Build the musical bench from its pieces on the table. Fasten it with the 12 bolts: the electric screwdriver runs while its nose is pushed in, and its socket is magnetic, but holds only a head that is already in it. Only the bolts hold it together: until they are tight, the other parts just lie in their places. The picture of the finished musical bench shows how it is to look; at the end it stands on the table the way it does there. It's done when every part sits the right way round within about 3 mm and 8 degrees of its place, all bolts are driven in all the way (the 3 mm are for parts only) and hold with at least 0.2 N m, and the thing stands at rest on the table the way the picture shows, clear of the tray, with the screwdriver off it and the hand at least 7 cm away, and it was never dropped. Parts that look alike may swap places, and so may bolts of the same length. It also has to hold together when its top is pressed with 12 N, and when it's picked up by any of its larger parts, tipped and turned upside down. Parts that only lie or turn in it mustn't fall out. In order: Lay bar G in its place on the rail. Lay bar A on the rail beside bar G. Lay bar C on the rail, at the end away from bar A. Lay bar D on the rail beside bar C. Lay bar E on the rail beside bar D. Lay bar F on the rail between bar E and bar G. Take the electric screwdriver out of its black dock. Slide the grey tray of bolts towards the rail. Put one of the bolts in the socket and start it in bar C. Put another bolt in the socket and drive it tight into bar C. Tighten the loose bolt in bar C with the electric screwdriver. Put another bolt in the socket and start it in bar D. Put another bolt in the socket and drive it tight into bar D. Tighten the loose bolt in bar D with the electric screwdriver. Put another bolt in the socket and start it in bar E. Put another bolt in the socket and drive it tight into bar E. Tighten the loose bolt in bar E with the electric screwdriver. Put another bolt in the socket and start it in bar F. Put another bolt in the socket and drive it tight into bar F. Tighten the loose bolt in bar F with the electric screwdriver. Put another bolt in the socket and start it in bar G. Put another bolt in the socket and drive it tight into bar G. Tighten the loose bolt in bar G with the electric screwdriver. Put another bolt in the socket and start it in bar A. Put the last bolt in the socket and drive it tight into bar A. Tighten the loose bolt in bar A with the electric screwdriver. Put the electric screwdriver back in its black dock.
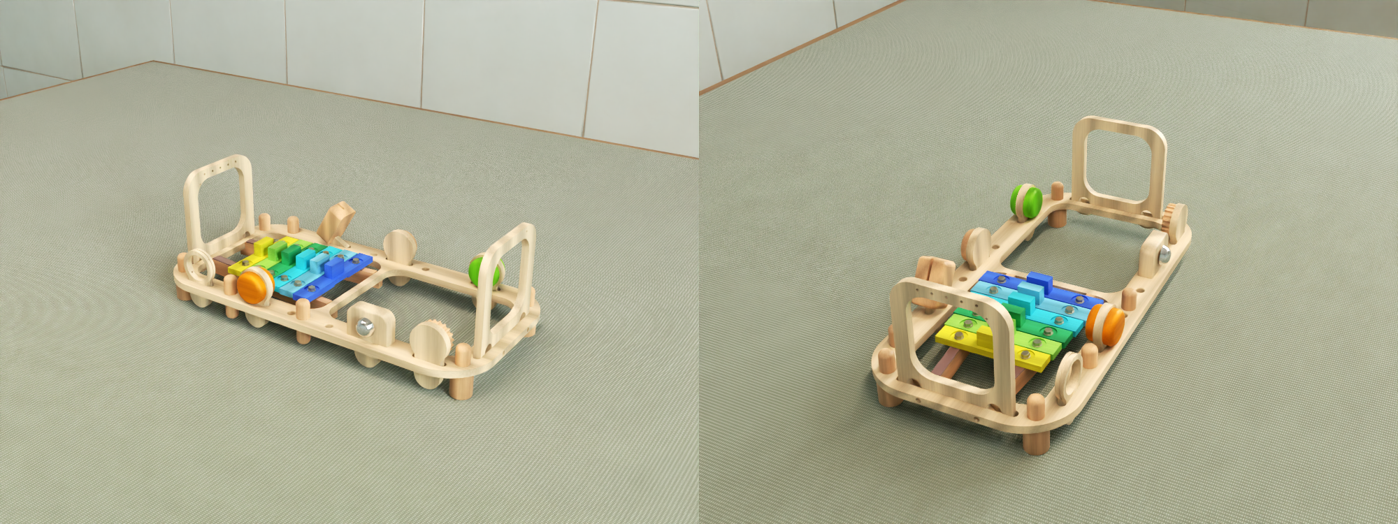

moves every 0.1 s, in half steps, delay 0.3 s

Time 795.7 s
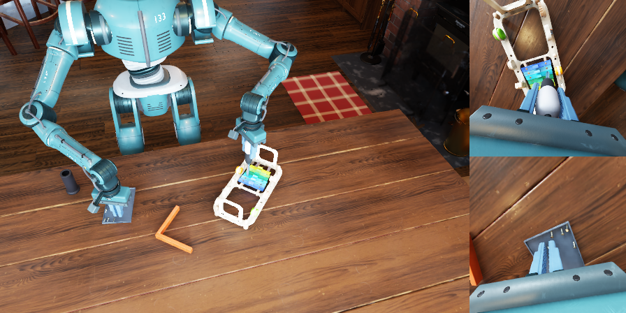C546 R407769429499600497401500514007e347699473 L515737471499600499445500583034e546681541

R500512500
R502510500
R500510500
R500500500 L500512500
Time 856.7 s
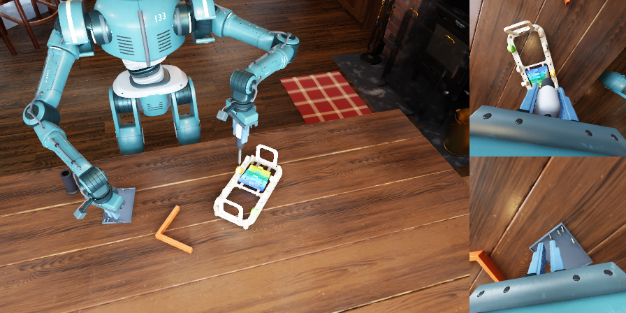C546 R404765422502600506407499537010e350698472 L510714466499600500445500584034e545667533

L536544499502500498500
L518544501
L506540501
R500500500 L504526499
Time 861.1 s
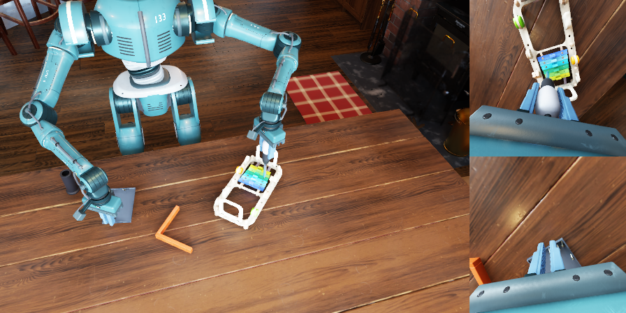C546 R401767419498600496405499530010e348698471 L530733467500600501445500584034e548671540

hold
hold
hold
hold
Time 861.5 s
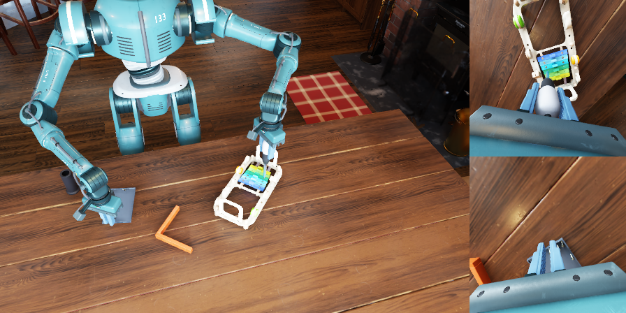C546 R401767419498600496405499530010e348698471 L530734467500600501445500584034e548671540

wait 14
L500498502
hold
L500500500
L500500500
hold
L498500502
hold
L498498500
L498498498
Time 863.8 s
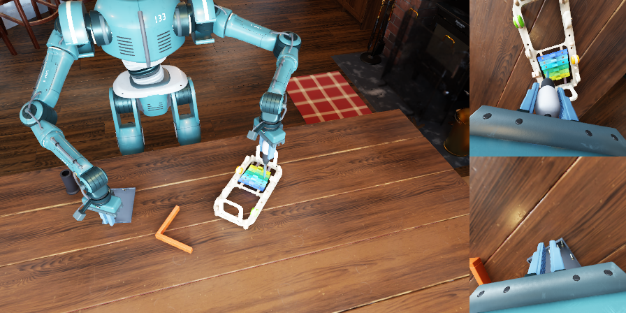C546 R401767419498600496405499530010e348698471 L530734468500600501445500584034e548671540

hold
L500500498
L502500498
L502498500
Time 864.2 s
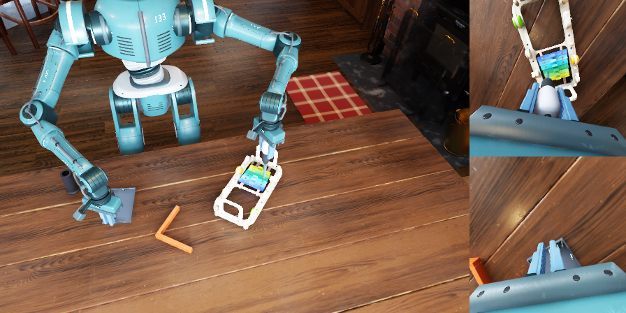C546 R401767419498600496405499530010e348698471 L530734468500600501445500584034e548671540

L502498502
L503498504
L499498504
L496498503
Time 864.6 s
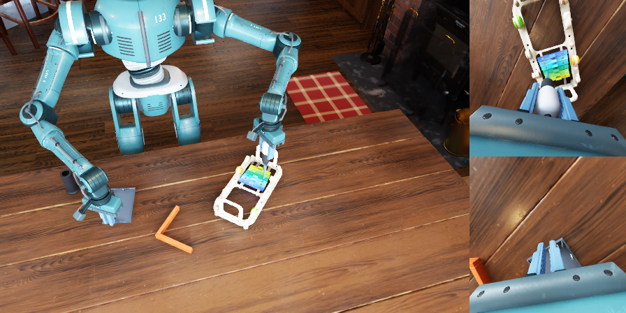C546 R401767419498600496405499530010e348698471 L530734467500600501445499584034e548671540

L496500499
hold
hold
hold
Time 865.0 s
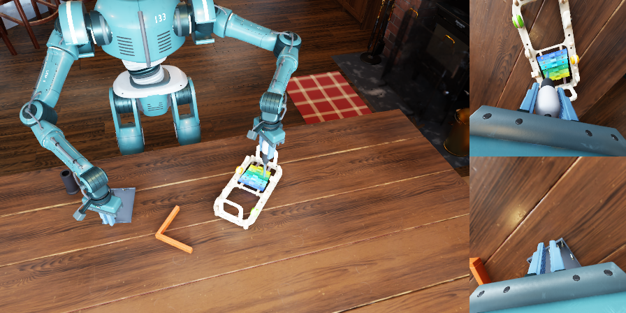C546 R401767419498600496405499530010e348698471 L530734468500600500445500584034e548671541

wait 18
L502498500
hold
L502502498
L500504498
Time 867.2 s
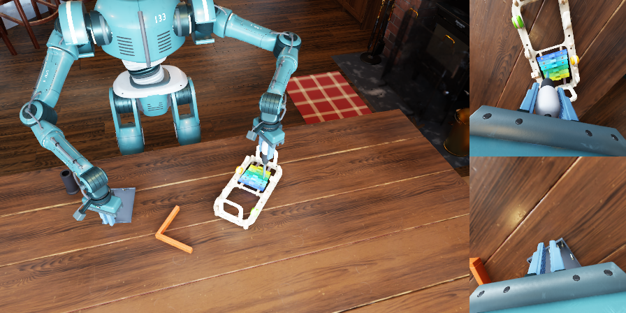C546 R401767419498600496405499530010e348698471 L530734468500600501445500584034e548671540

L500506500
hold
L500502502
L500498500
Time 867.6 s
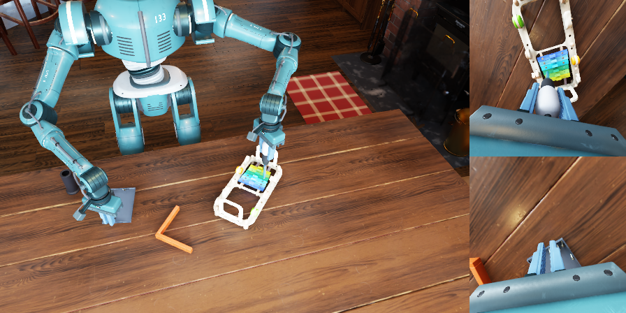C546 R401767419498600496405499530010e348698471 L530735467500600501445500584034e548672540

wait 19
L500500500
hold
L500500498
hold
L500502500
L501502504
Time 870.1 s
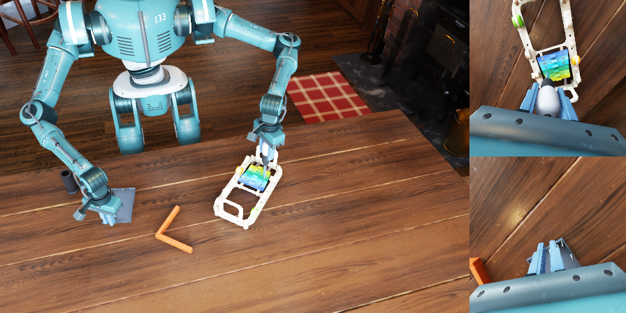C546 R401767419498600496405499530010e348698471 L530735467500600501445500584034e548672540

L498502502
hold
L498502498
hold
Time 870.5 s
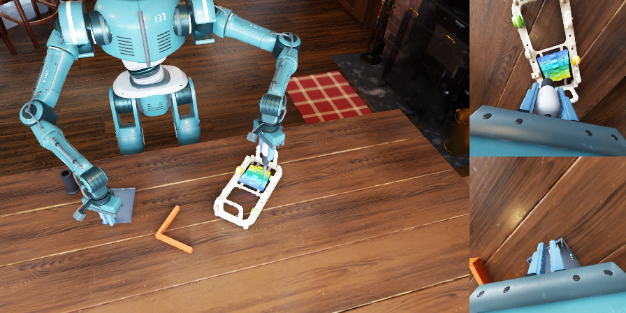C546 R401767419498600496405499530010e348698471 L530735467500600500445500584034e548672540

L500502498
L504500497
L504500499
L502500502
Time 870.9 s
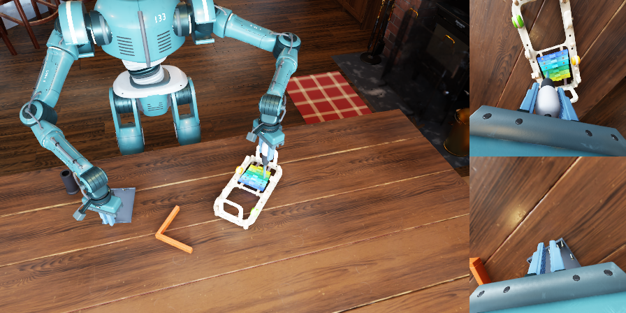C546 R401767419498600496405499530010e348698471 L530735467501600501445500584034e548672540

L501500504
L499500504
L498500502
L496500499
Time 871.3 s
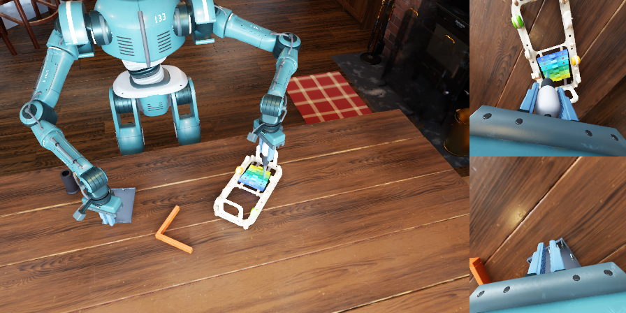C546 R401768419498600496405499530010e348698471 L530735467500600501445499584034e548672540

L497500496
hold
L502500498
L502502500
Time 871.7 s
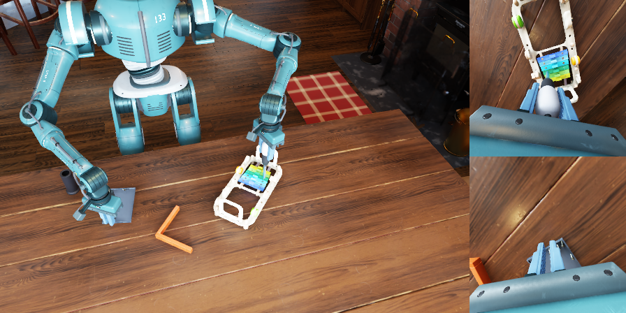C546 R401767419498600496405499530010e348698471 L530735468500600500445500584034e548672540

hold
L500502500
hold
hold
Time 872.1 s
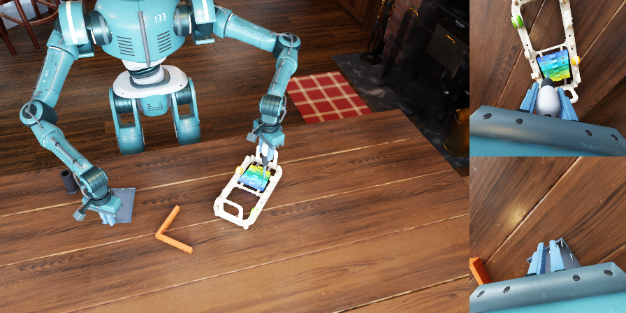C546 R401767419498600496405499530010e348698471 L530735467500600501445499584034e547672540

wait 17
L500506500
L500510500
L500512500
L502512498
hold
L502510500
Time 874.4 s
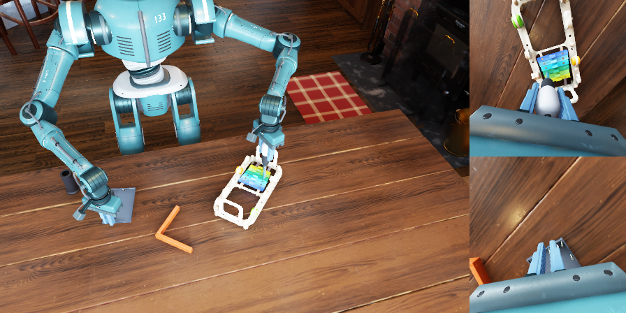C546 R401767419498600496405499530010e348698471 L530736467500600501445500584034e548672540

L500510500
hold
hold
hold
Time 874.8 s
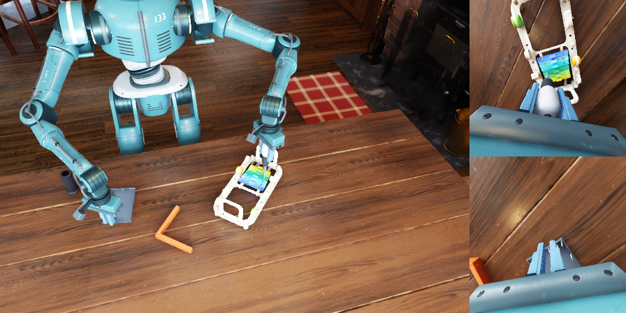C546 R401767419498600496405499530010e348698471 L530736467500600501445499584034e547673540

hold
L500508500498500500500
hold
hold
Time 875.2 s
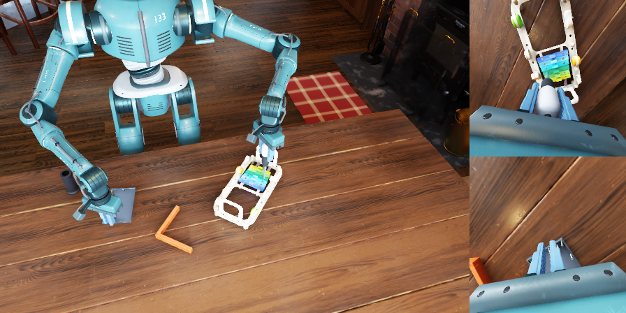C546 R401767419498600496405499530010e348698471 L530736467500600501445499584034e547673540

L502508500
L502504500
L500498500
L500496500
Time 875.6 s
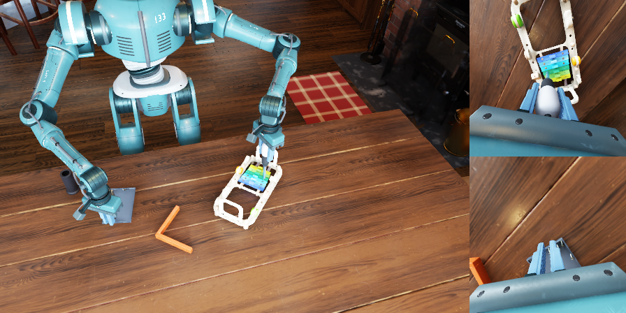C546 R401767419498600496405499530010e348698471 L530736467500600501445500584034e547673540

L500498500
hold
hold
hold
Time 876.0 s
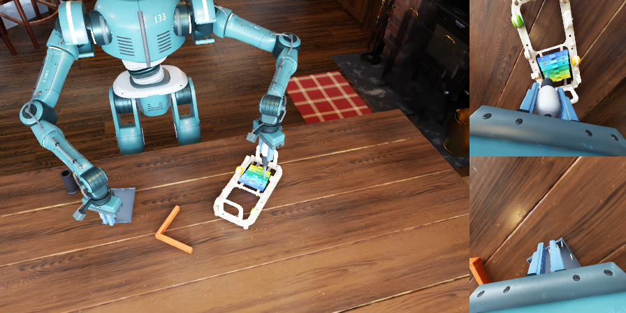C546 R401767419498600496405499530010e348698471 L530736467500600500445500584034e548672540

hold
hold
hold
hold
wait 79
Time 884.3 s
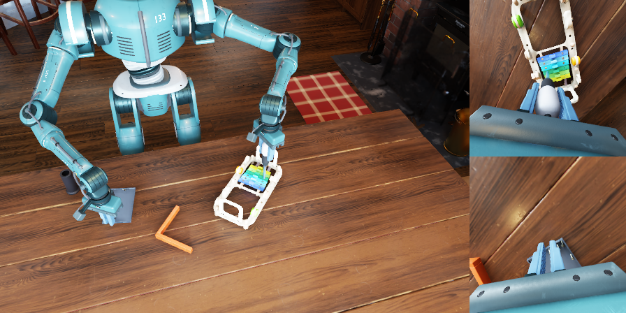C546 R401767419498600496405499530010e348698471 L530736467500600500445500584034e548672540

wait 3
R500500502500498500500
R502502508
R502504512500496500500
R502504512500494500500
R504504509
R504502511
R504502511
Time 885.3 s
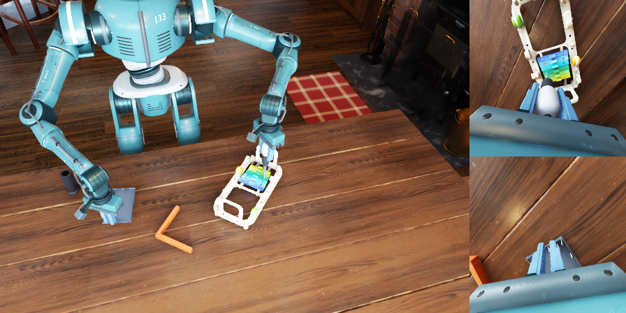C546 R402768420498600496404499529010e347698472 L530736467500600500445500584034e548672540

R502504510
R504504509
R504502511
R502502512
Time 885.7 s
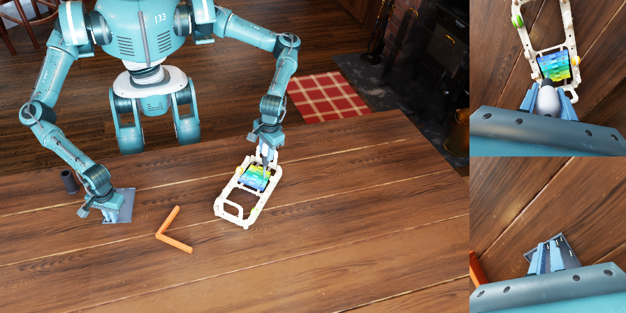C546 R402768423498600496404499527010e346698472 L530736467500600500445500584034e548672540

R502504512
R502504512
R502504510
R501508504
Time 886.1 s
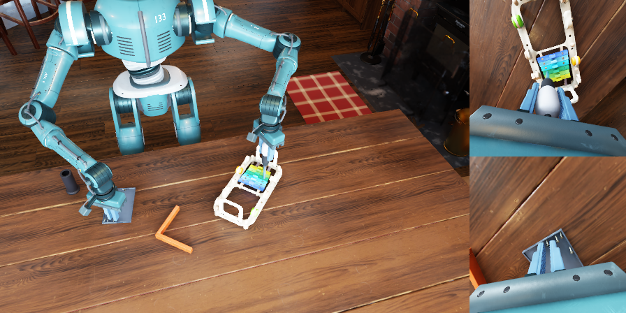C546 R403769425498600496404499527010e346699473 L530736467500600500445500584034e548672540

R500510500
R500510500
R500510500
R500510500
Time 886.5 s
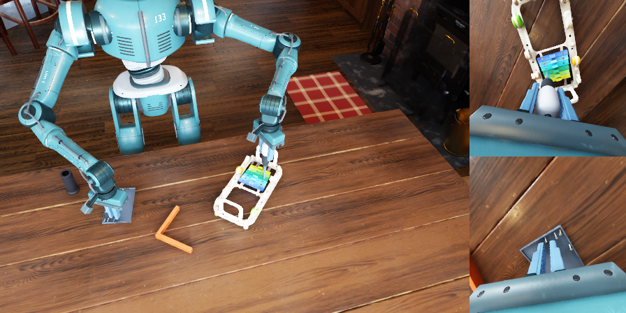C546 R404770427498600496404499527010e345700474 L530736467500600500445500584034e548672540

R500500500500500500490 L500498500
hold
hold
hold
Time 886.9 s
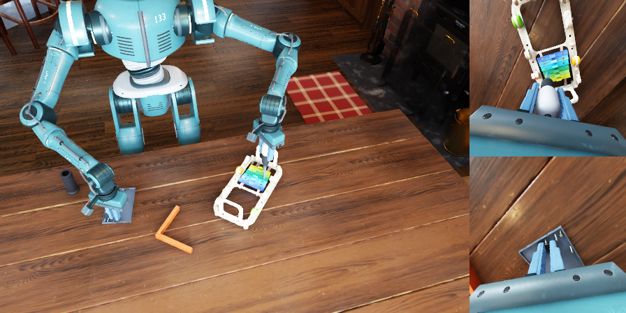C546 R404772427498600496404499527010e346700474 L530736467500600500445500584034e548672540

hold
hold
hold
R500498500
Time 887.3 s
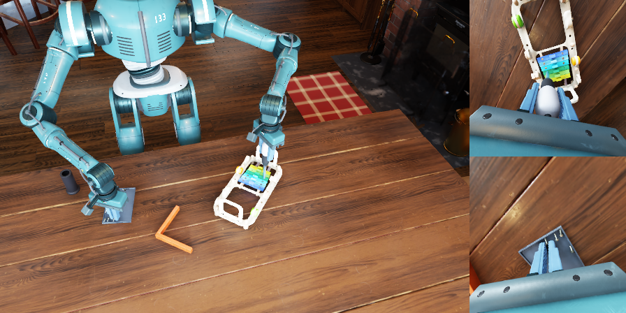C546 R404772427498600496404499527006e346701474 L530736467500600500445500584034e548672540

R500494500
R500490500
R500488500
R500490500
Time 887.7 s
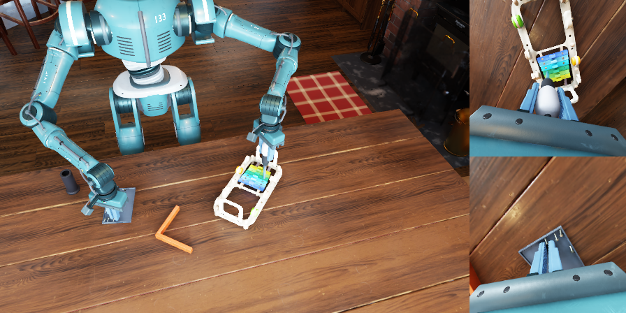C546 R404772427498600496404499527006e346700474 L530736467500600500445500584034e548672540

hold
hold
R498500500
hold
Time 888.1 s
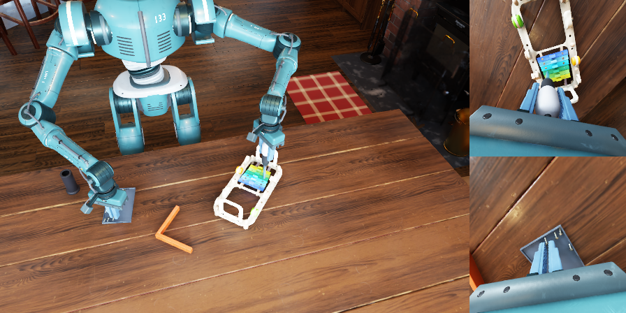C546 R404769427498600496404499527006e345700474 L530736467500600500445500584034e548672540

hold
hold
hold
hold
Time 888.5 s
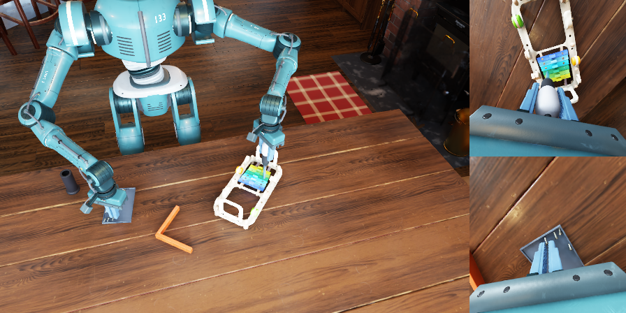C546 R403769427498600496404499527006e345700474 L530736467500600500445500584034e548672540

hold
hold
hold
hold
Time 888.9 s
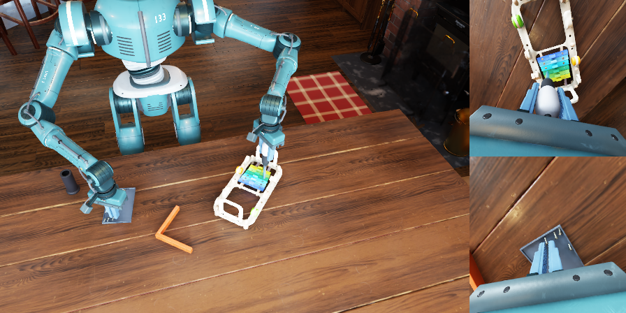C546 R403769427498600496404499527006e345700474 L530736467500600500445500584034e548672540

hold
hold
hold
hold
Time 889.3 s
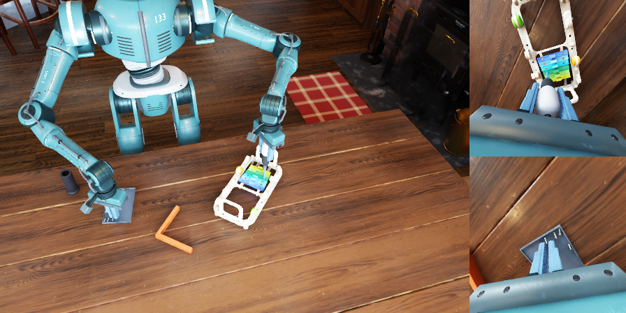C546 R403769427498600496404499527006e345700474 L530736467500600500445500584034e548672540

hold
hold
hold
hold
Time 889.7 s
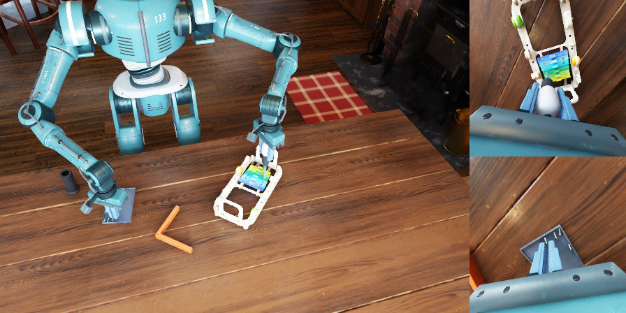C546 R403769427498600496404499527006e345700474 L530736467500600500445500584034e548672540

hold
hold
hold
hold
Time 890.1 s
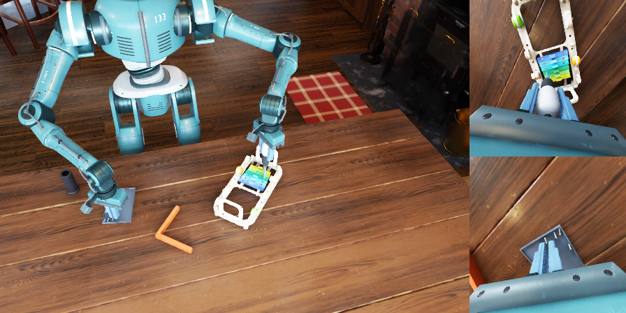C546 R403769427498600496404499527006e345700474 L530736467500600500445500584034e548672540

hold
hold
hold
hold
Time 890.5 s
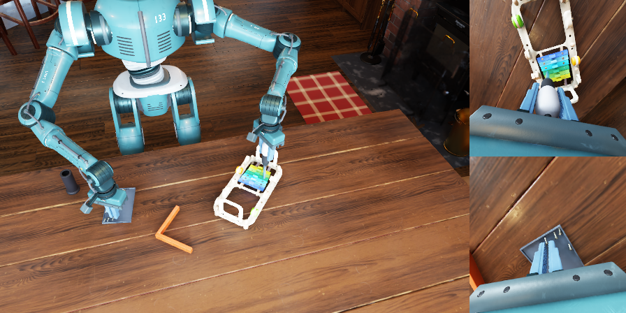C546 R403769427498600496404499527006e345700474 L530736467500600500445500584034e548672540

hold
hold
R500500502
R503500506
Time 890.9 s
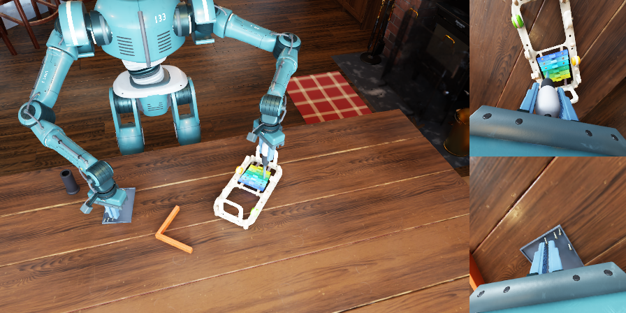C546 R403769427498600496404499527006e345700474 L530736467500600500445500584034e548672540

R507500513
R508502519
R508504521
R508506519
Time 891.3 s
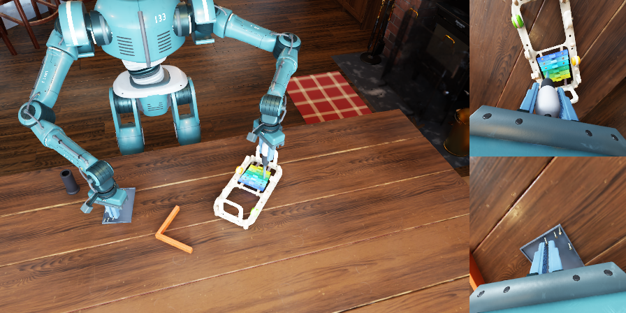C546 R404769427498600496404499527006e345700474 L530736467500600500445500584034e548672540

R507506513500498498500
R505508507
R501508504500500500515
R500506502500500500504
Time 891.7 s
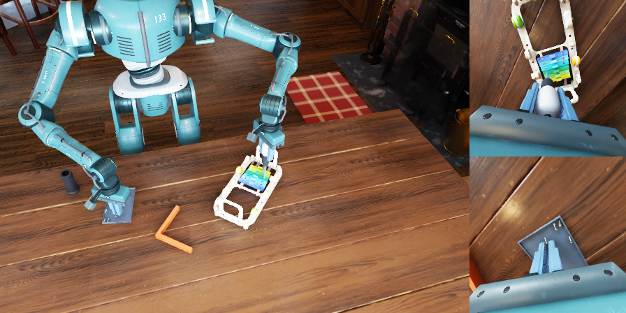C546 R405770431498600496404499527006e344701475 L530736467500600500445500584034e548672540

hold
R500500500
R500498500
R500496500
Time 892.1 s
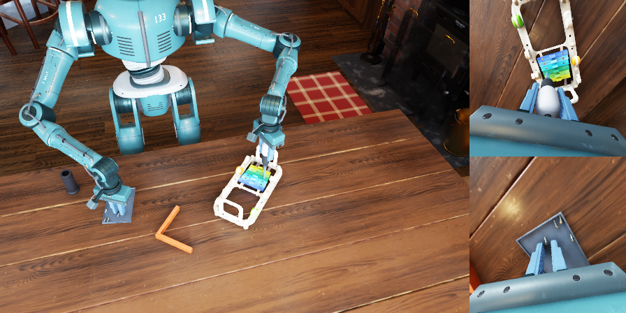C546 R406771432499600496404500526018e344702475 L530736467500600500445500584034e548672540

R500490498
R500480498
R498474492500500500503
R497474482
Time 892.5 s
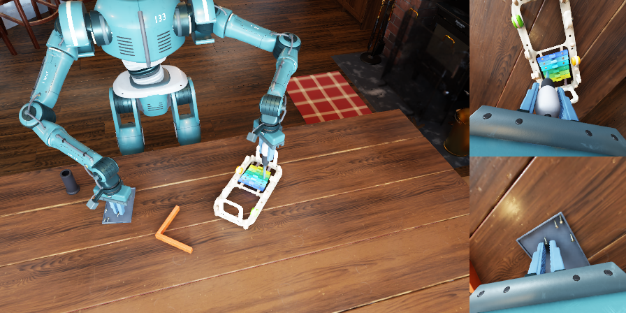C546 R406771432499600496403500526010e344702475 L530736467500600500445500584034e548672540

R493482473
R492492469502500500496
R495502472
R497510482
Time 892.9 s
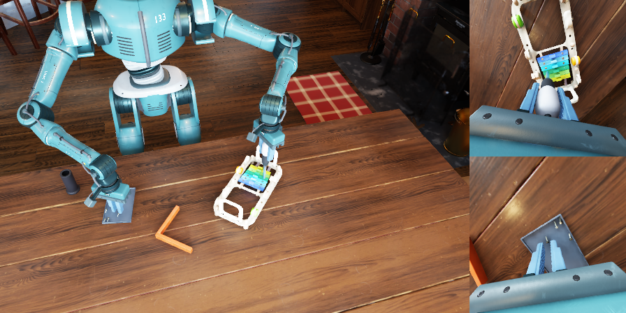C546 R406767430499600496404500526013e344700474 L530736467500600500445500584034e548672540

R496512491
hold
hold
hold
